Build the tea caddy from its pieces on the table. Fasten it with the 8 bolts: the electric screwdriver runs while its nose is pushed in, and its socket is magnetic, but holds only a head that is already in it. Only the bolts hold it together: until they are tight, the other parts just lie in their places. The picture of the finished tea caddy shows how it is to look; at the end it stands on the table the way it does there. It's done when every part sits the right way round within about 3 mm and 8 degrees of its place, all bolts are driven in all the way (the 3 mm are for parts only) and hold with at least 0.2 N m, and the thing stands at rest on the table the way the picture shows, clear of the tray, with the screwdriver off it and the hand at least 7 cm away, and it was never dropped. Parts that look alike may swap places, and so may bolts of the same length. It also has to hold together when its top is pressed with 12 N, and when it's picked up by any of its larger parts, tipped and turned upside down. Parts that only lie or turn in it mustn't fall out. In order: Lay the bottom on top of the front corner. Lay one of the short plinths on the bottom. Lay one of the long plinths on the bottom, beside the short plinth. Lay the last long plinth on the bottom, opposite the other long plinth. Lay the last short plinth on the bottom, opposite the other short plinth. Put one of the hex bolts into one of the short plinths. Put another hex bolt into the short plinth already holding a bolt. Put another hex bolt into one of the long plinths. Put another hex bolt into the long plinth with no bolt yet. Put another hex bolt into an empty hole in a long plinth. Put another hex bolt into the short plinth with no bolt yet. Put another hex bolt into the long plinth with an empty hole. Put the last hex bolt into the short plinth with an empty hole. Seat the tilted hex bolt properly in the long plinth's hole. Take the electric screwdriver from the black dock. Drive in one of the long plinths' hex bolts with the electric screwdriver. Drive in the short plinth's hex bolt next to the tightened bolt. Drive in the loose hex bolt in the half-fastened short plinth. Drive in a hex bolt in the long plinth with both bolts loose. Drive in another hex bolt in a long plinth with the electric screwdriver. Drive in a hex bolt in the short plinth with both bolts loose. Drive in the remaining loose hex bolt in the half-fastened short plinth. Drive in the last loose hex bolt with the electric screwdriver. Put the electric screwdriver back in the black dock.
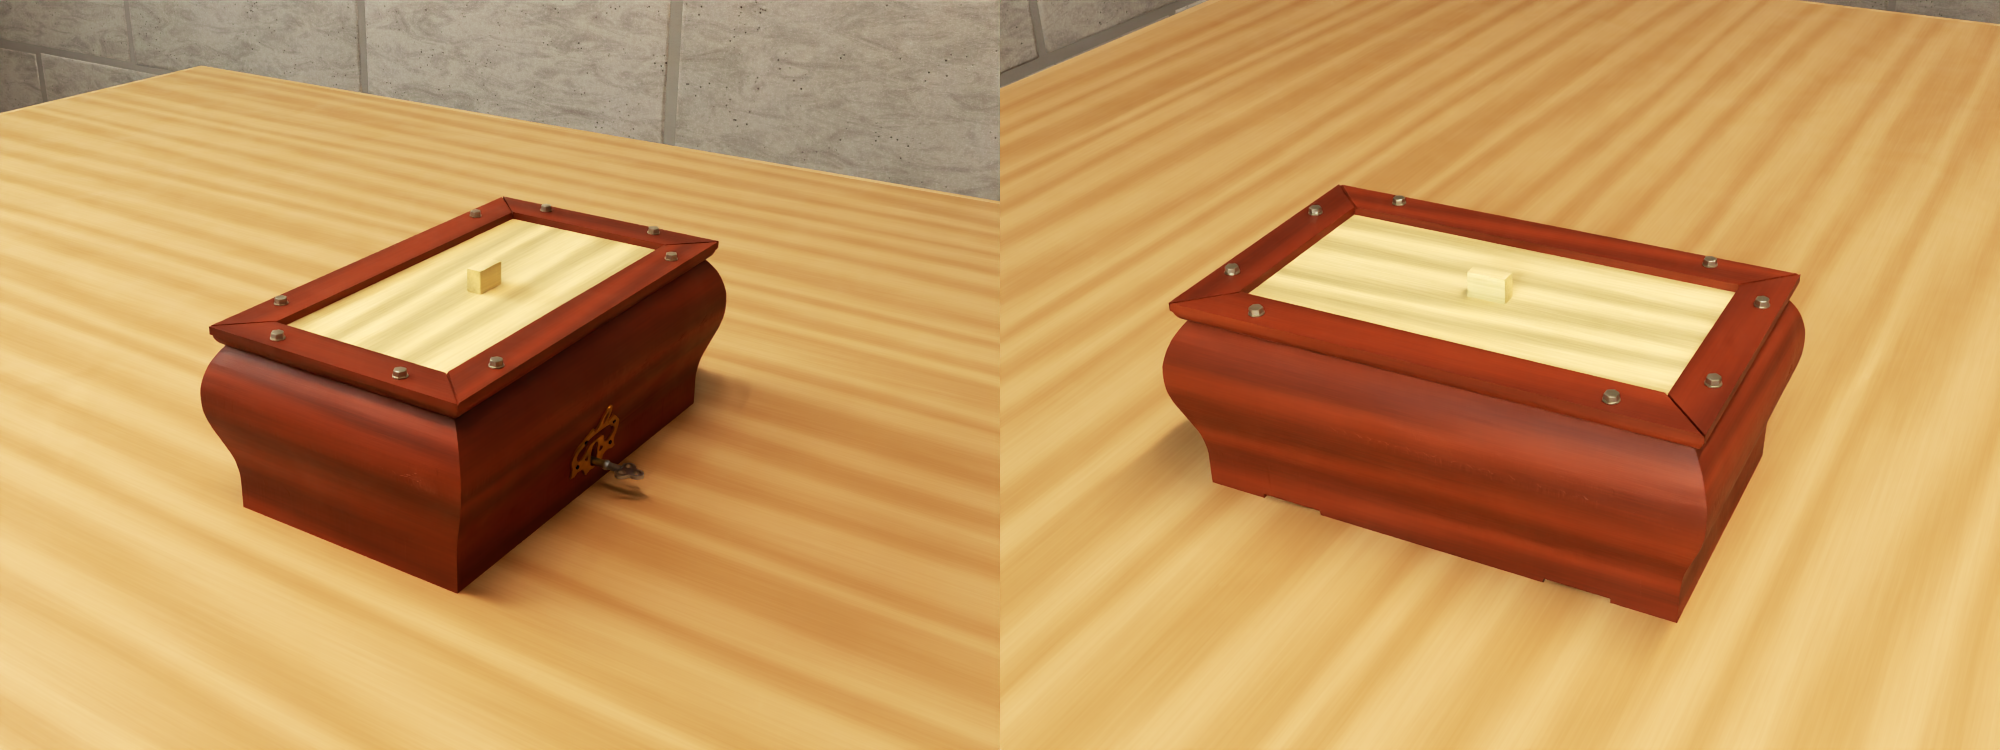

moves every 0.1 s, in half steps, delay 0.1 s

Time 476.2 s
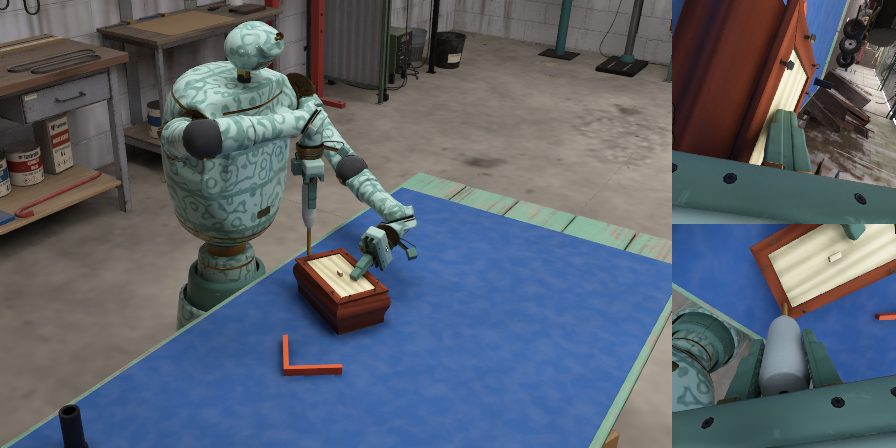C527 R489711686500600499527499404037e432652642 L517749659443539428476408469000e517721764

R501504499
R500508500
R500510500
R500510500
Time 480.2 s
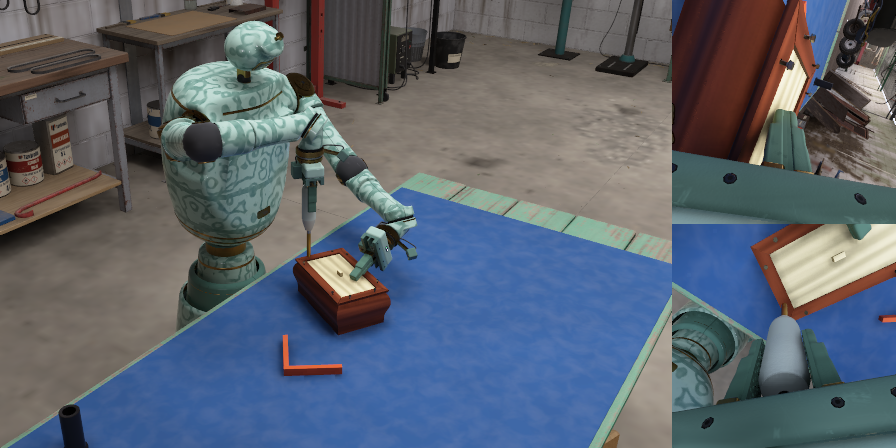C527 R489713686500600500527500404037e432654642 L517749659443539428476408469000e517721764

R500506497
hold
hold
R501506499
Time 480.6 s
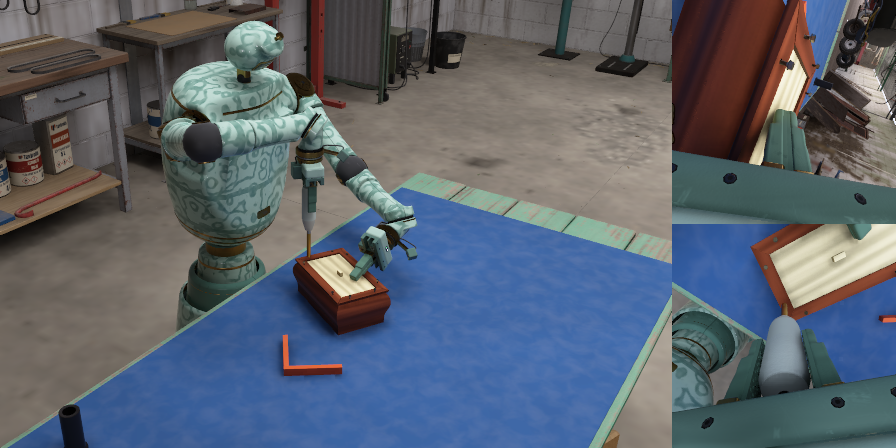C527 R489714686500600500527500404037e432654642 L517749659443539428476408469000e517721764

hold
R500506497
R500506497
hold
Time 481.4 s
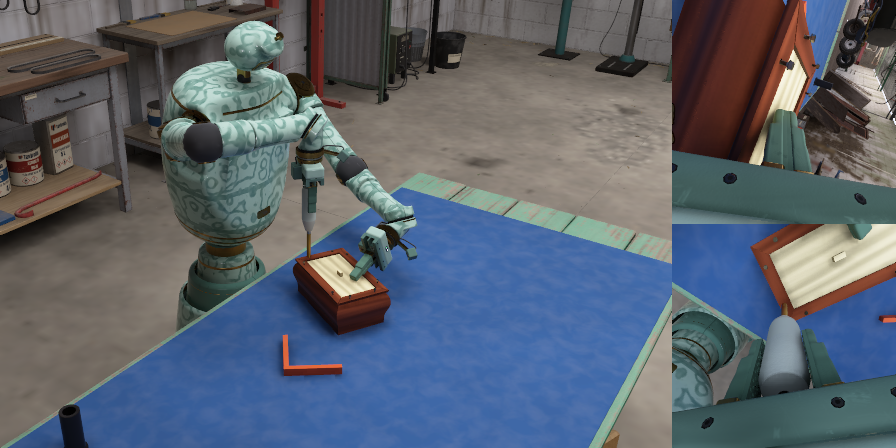C527 R489714686500600500527500404037e432654642 L517749659443539428476408469000e517721764

R500506497
hold
hold
R500506497
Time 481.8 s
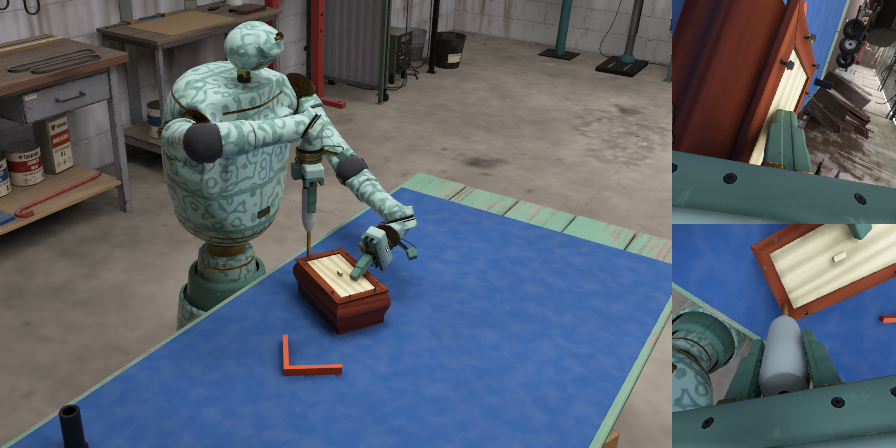C527 R489714686500600500527500404037e432654642 L517749659443539428476408469000e517721764

hold
hold
R501506499
hold
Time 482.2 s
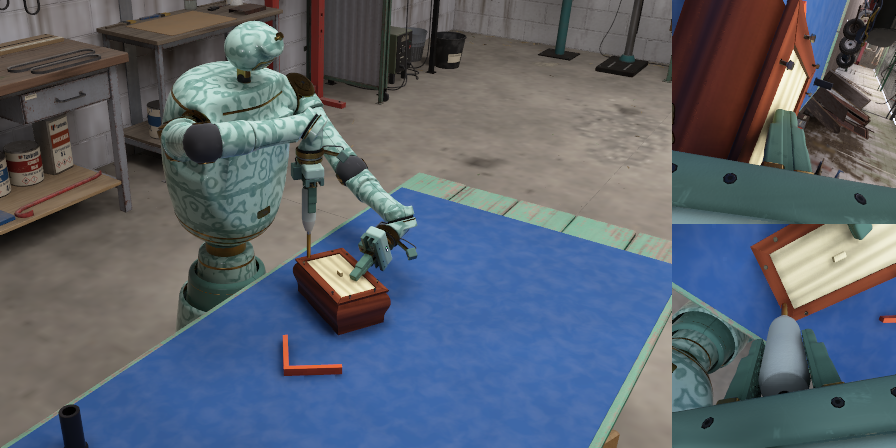C527 R489714686500600500528500404037e432654642 L517749659443539428476408469000e517721764

R500506497
R500506497
hold
hold
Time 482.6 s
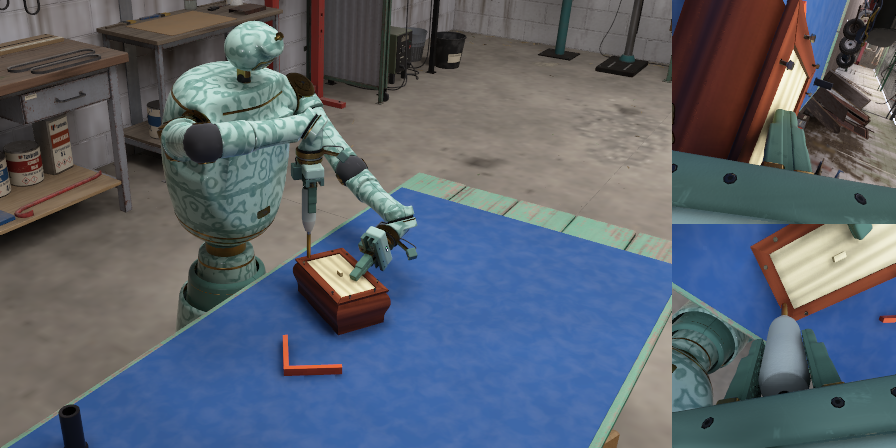C527 R489714686500600500527500404037e432654642 L517749659443539428476408469000e517721764

hold
hold
hold
Re500476508
hold
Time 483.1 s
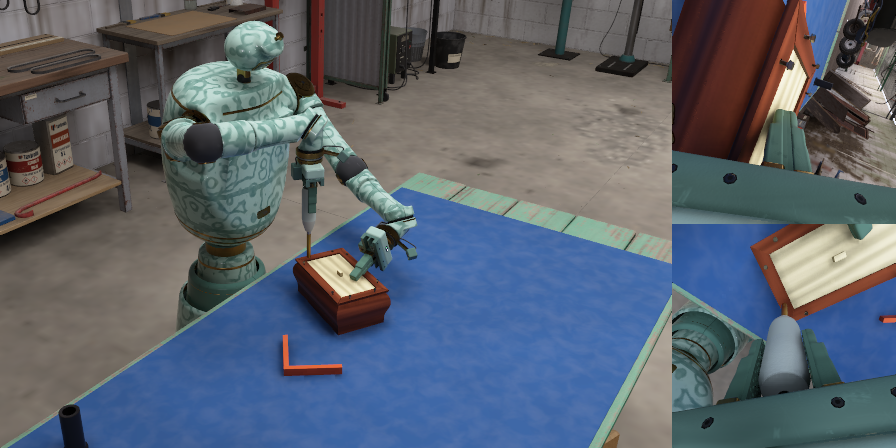C527 R489714686500600500527500404037e432654642 L517749659443539428476408469000e517721764

hold
hold
hold
R500506497
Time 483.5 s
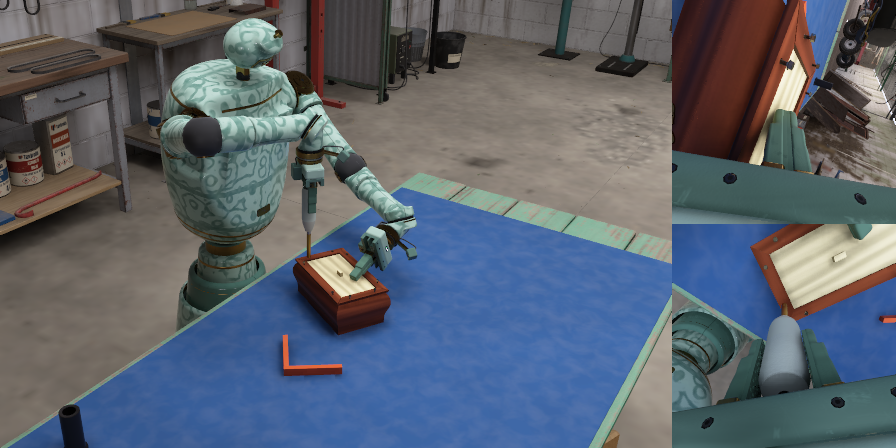C527 R489714686500600500527500404037e432651643 L517749659443539428476408469000e516719763

R500502497497498500500
R500494497497492500500
R499484496497490500500
R499474493
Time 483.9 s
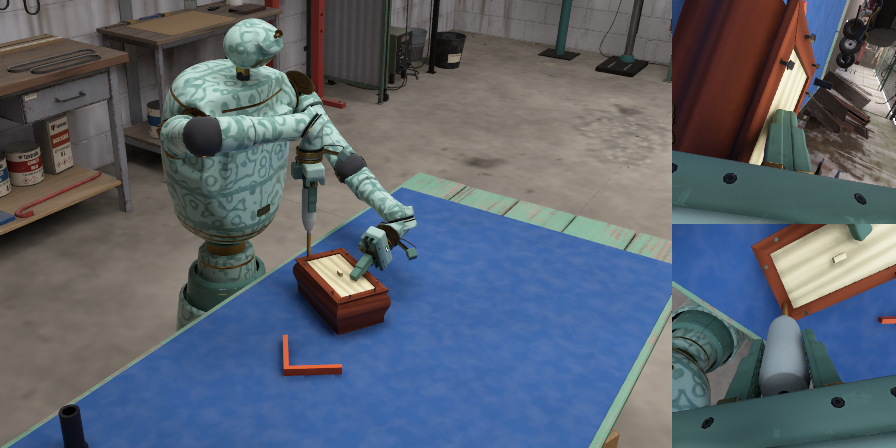C527 R489713687500600500530500405037e432651643 L517749659443539428476408469000e516719763

R500466486497502500500
R501476473500504500500
R498488462500506500500
R495496459500506500500
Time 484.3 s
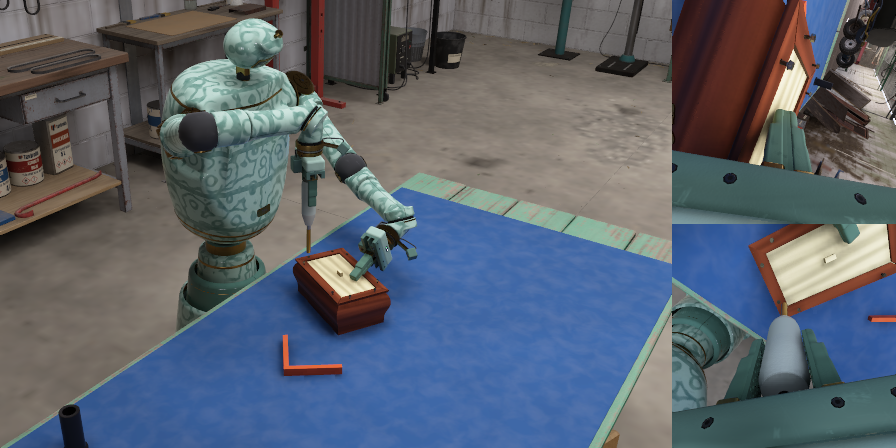C527 R489708683500600499531499405037e429648643 L517749659443539428476408469000e516719763

R497500469500504500500
R498504482
R500504492500502500500
R501502499
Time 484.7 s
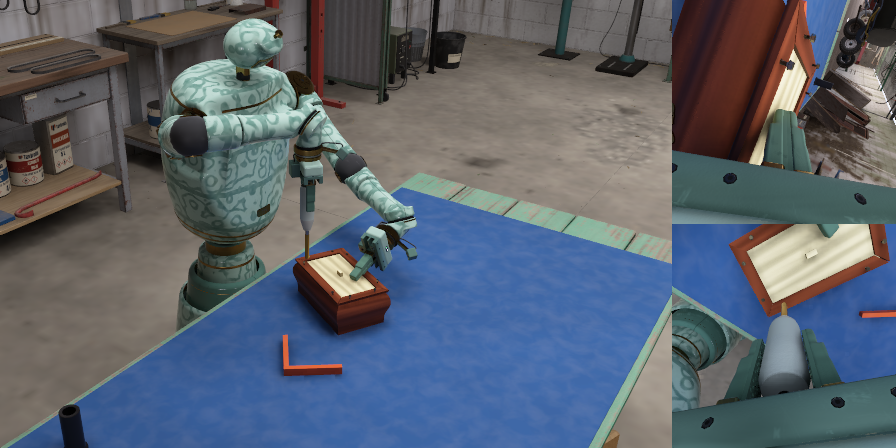C527 R488709676500600500528500404037e425650641 L517749659443539428476408469000e516719763

R500500500
R500500500
hold
hold
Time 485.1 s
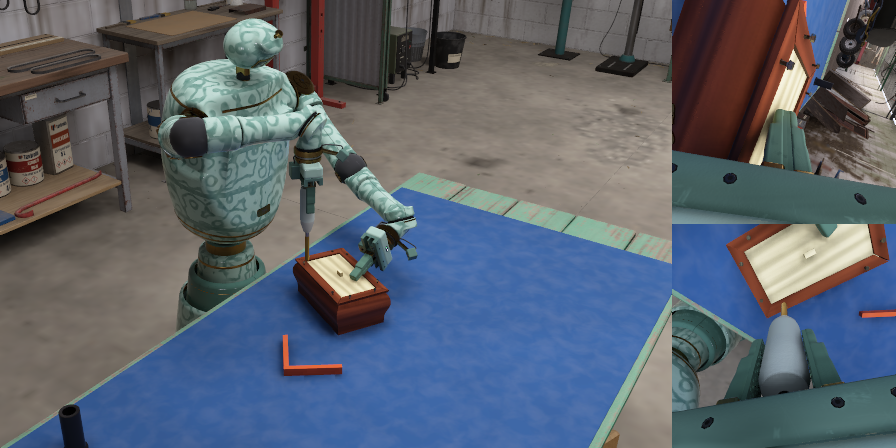C527 R488709676500600500527500404037e425650641 L517749659443539428476408469000e516719763

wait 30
R494498500
R490500501
R490502501
R492502500
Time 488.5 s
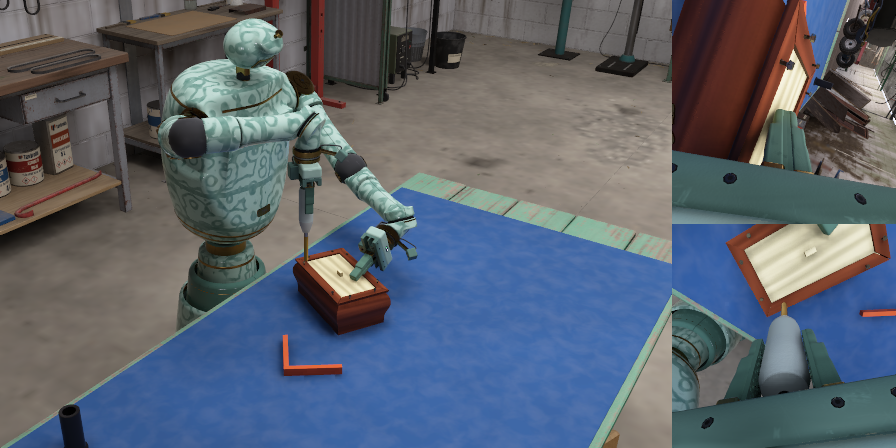C527 R487710676500600500527500404037e424651640 L517749659443539428476408469000e516719763

R494502500
R499502499
R500502500
R501502501
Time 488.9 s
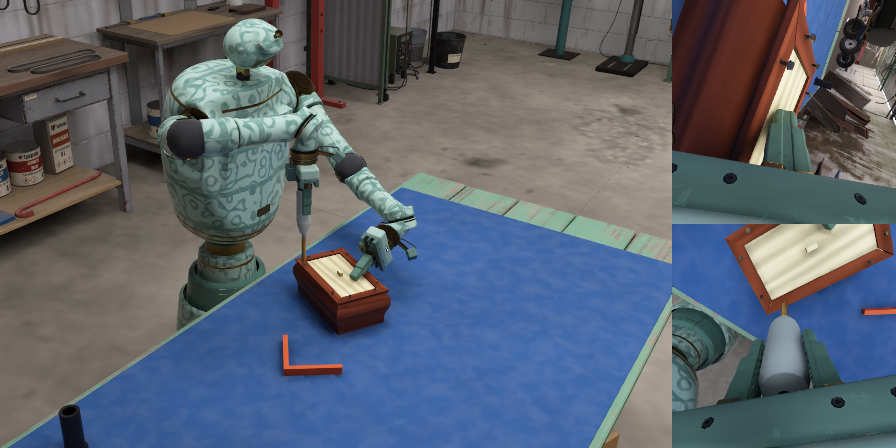C527 R486711676500600500527500404037e424651640 L517749659443539428476408469000e516719763

R501502501
R503500500
R503502500
R503502500
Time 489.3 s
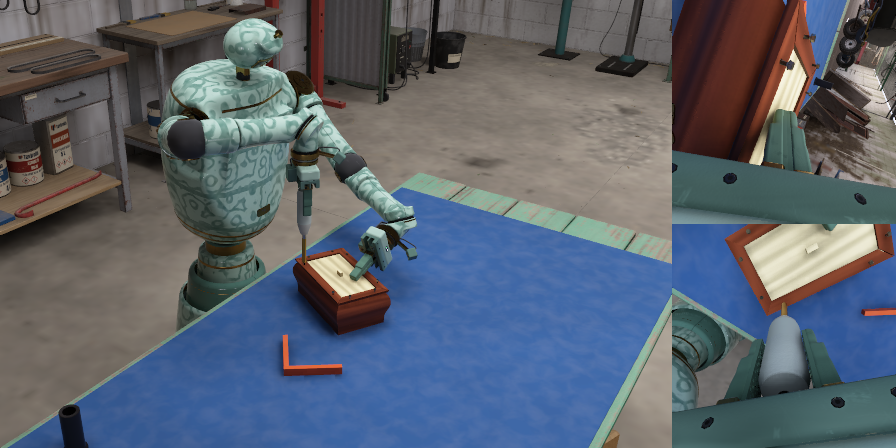C527 R486711676500600500527500404037e424651640 L517749659443539428476408469000e516719763

hold
R501504499
R501506499
R501508499
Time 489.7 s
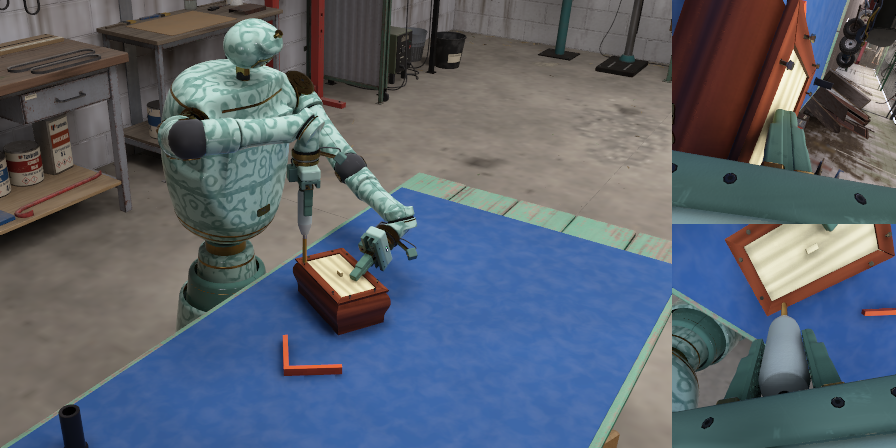C527 R487711676500600500527500404037e425651640 L517749659443539428476408469000e516719763

R501508499
R500510500
R500510500
hold
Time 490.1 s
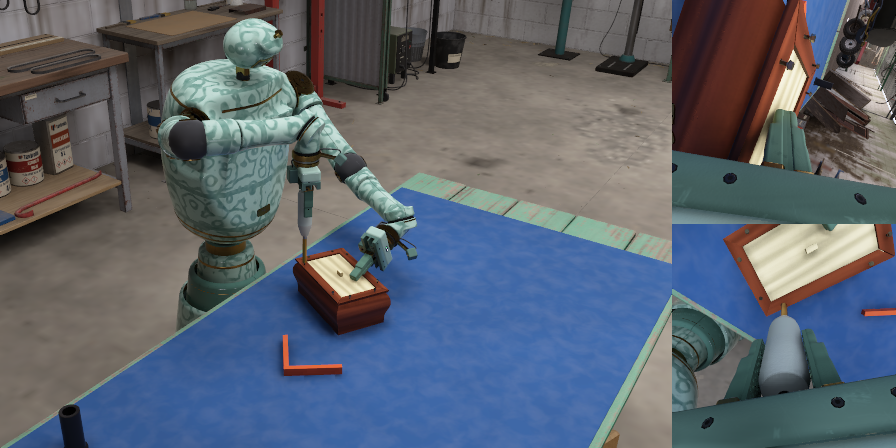C527 R487712676499600499527499404037e425652640 L517749659443539428476408469000e516719763

hold
R501510499
hold
hold
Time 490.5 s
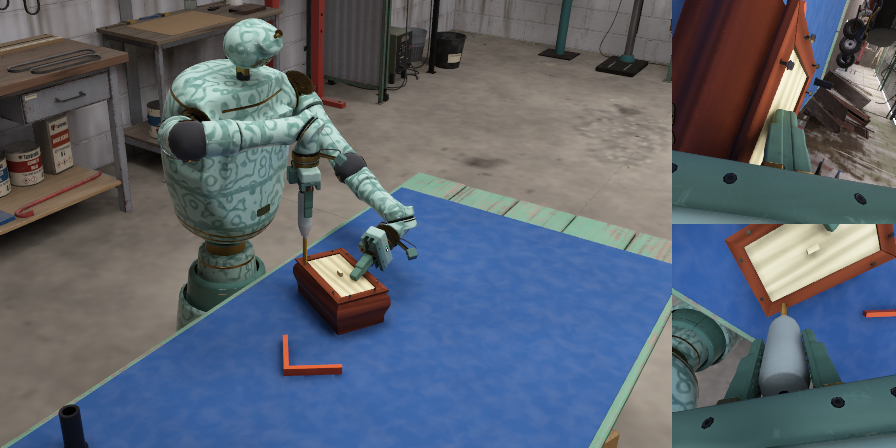C527 R487713676500600500527500404037e425652640 L517749659443539428476408469000e516719763

hold
hold
hold
hold
